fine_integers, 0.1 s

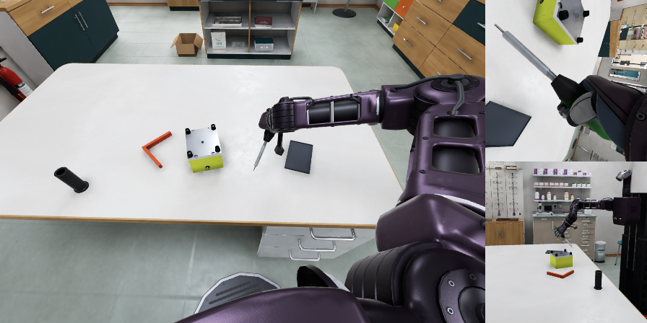R 533 -278 928, 24 -63 -74, 79 56 -23, 0, tips 12 35 101, 17 37 104, 4 31 102, -10 38 102, -24 40 91. Base. Head -18 54. Camera 121 -26 1395, 56 -18 -81, -31 -95 0
53290,-27773,92828,10608,22953,-6895,0,1249,3486,10098,1750,3727,10350,422,3144,10162,-1014,3821,10221,-2401,3969,9078,0,0,0,-3158,9411

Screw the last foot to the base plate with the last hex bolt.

54687,-24201,94822,8307,22188,-6290,0,1791,6452,8393,1348,847,8063,488,2483,9675,-1011,3882,10215,-2371,3694,8996,8,-12,-3,-3154,9412
